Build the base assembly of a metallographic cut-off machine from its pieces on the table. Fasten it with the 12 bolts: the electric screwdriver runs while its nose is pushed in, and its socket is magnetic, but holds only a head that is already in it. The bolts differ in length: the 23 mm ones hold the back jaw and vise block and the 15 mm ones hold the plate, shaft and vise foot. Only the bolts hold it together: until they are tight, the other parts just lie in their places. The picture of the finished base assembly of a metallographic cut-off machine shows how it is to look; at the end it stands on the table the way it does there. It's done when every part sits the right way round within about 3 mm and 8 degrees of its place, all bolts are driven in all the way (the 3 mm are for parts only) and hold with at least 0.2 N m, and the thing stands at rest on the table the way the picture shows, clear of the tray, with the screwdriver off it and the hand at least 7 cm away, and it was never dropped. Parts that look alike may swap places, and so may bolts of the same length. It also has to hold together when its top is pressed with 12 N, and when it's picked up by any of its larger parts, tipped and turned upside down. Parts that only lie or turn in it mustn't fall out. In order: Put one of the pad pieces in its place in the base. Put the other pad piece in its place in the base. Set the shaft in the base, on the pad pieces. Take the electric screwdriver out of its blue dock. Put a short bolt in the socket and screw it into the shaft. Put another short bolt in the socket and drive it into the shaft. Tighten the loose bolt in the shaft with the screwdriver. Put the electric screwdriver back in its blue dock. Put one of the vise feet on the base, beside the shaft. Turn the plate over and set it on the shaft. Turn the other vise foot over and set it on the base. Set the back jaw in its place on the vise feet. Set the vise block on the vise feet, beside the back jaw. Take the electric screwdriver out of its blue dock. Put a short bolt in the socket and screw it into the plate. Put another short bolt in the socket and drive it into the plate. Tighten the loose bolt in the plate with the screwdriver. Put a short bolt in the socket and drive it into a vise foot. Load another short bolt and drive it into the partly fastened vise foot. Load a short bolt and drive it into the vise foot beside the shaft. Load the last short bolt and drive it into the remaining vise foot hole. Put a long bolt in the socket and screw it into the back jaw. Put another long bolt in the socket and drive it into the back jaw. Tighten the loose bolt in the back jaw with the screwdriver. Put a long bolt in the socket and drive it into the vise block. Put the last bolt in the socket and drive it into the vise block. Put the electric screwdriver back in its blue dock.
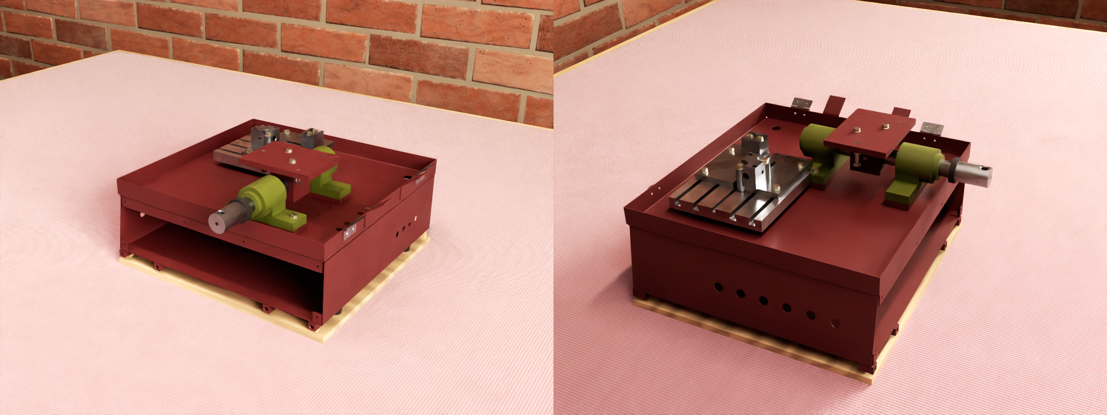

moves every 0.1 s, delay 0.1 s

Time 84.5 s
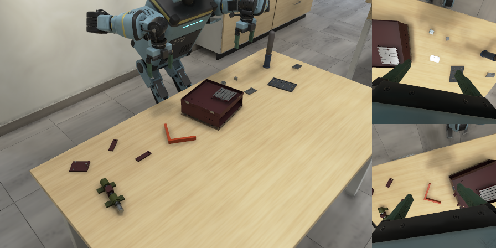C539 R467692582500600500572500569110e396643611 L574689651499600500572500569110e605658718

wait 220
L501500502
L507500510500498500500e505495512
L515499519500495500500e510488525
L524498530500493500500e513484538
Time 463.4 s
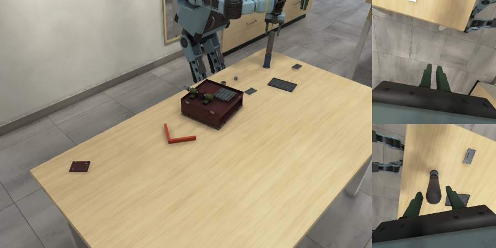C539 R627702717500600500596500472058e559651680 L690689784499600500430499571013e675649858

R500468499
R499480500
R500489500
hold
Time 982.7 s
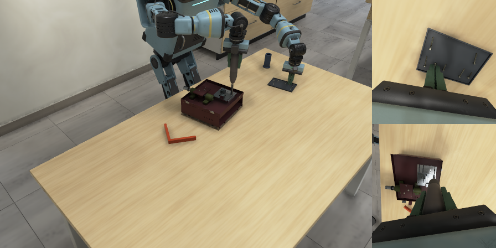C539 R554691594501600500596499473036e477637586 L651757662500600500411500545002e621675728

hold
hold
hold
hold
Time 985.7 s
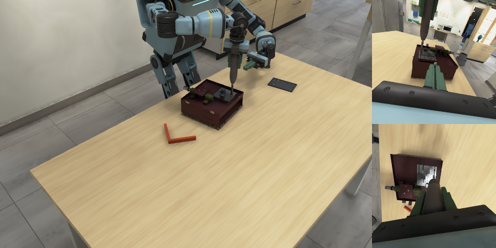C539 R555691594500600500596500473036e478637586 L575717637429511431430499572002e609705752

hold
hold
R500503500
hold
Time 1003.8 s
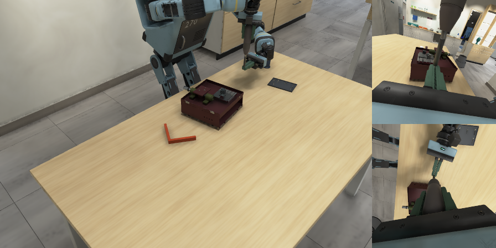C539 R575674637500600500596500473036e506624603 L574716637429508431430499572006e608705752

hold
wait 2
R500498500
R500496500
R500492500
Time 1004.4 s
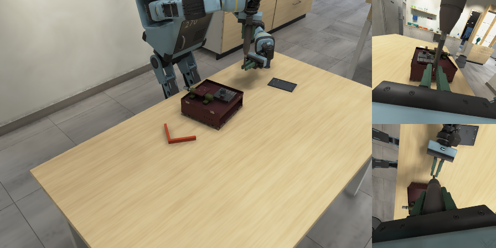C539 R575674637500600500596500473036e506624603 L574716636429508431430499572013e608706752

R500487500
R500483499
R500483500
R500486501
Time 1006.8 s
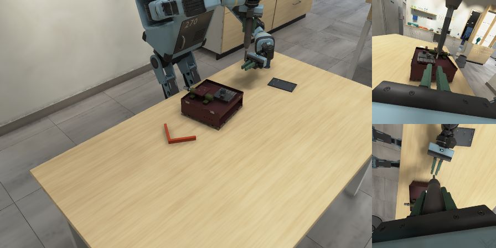C539 R575666637500600500596500473036e506620604 L574716636429508431430499572013e608706752

hold
hold
hold
hold
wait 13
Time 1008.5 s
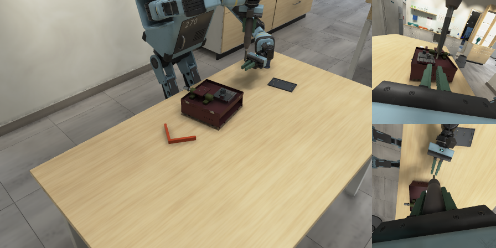C539 R575666637500600500596500473036e506620604 L574716636429508431430499572013e608706752

hold
hold
hold
hold
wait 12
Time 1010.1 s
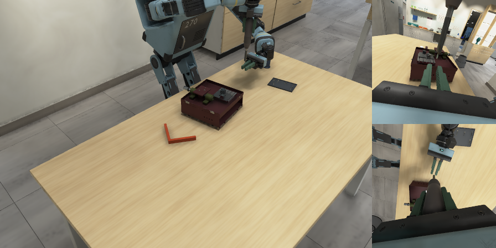C539 R575666637500600500596500473036e506620604 L574716636429508431430499572013e608706752

hold
hold
hold
hold
hold
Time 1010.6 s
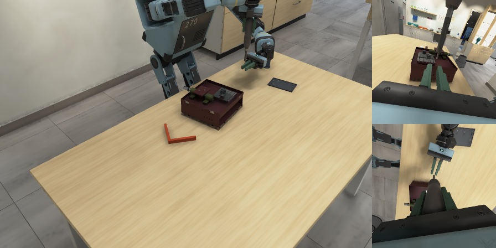C539 R575666637500600500596500473036e506620604 L574716636429508431430499572013e608706752

R498500496 L504500503502500501500
R494502487 L512502507507499503500
R488504476 L519505510515498506500
R482506466 L522510508527496509500
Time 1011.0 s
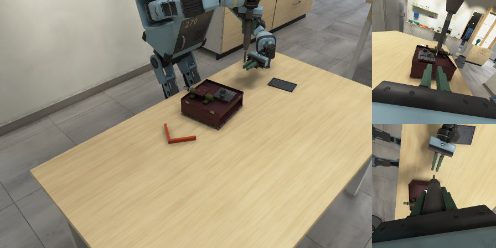C539 R573667633500600500596500473036e504621603 L578717638429511431430492571013e609704753

R477507459e469506480 L523514506535493512500
R475507455 L524514507538490514500
R475507454 L525513508538487514500
R475507454 L526513508538485513500
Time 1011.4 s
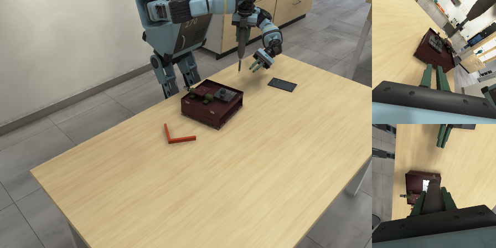C539 R564670615500600500596500473036e492624594 L588722642433533434429447546013e618693754

R477504453e469506488 L526512507537483512500
R478504454 L526512508536480511500
R479504458 L526512509535477510500
R482505466 L526514509533475509500
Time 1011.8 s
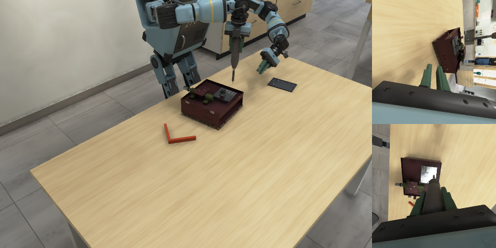C539 R554673595500600500596500473036e479628588 L600728645442556441436424490013e624680752

R487503476 L527513508531473508500
R492504485 L527512509531472508500e508474489
R495505493e494501499 L526511509531471507500
R498504497 L527511510530470506500
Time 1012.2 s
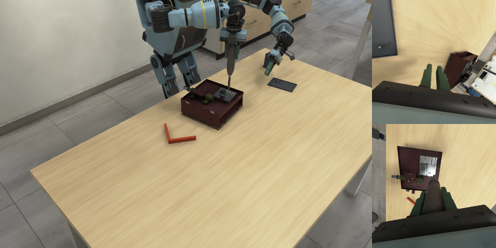C539 R549676585500600500596500473036e472631586 L611734649455575452462435434013e628669749

R499501499 L528510509528469505500
R499503500 L526513511527468503500
L526509510525466501500
R500498500 L526508510524464499500
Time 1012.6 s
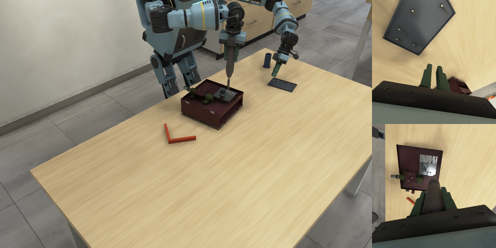C539 R548677585500600500596500473036e471631586 L623739653469590469504468405013e628661742

L527510510522463497500
L527510509520463496500
L526510509517462494500
L525509509515463492500
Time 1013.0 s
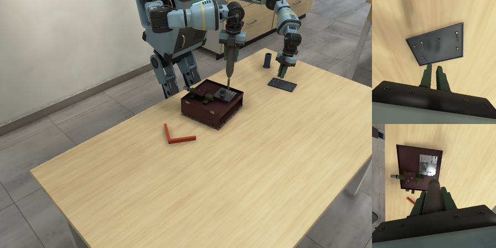C539 R548677585500600500596500473036e471631586 L635743657485598486555497417013e627656734

L522507508512468492500
L516505506509477494500
L510503504505485496500
L504501502502493498500
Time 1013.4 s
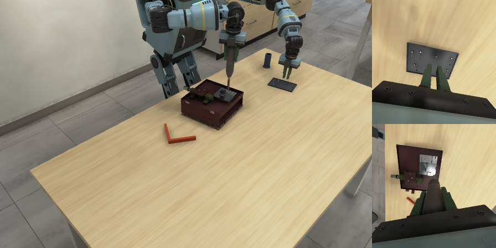C539 R548677585500600500596500473036e471631586 L643746661498600499584501446013e625654727

hold
hold
hold
hold
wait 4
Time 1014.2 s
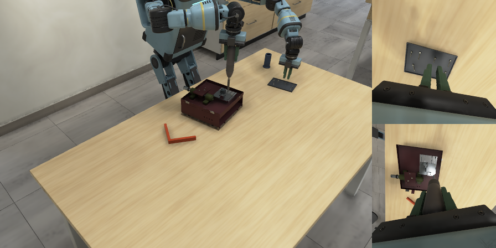C539 R548677585500600500596500473036e471631586 L644746661499600500586500449013e625654726

hold
hold
hold
hold
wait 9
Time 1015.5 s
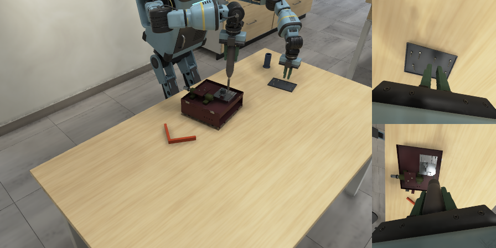C539 R548677585500600500596500473036e471631586 L644746661499600500586501449013e625654726

hold
hold
hold
hold
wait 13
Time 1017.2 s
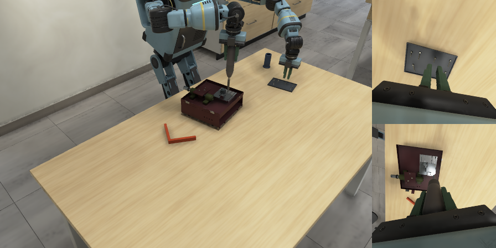C539 R548677585500600500596500473036e471631586 L644746661499600500586501449013e625654726

hold
hold
hold
hold
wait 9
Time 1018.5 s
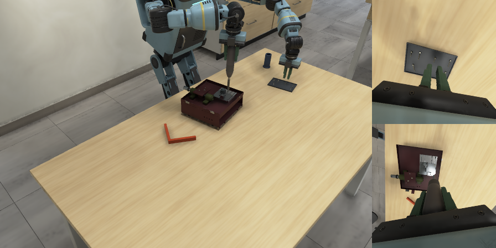C539 R548677585500600500596500473036e471631586 L644746661499600500586501449013e625654726

hold
hold
hold
hold
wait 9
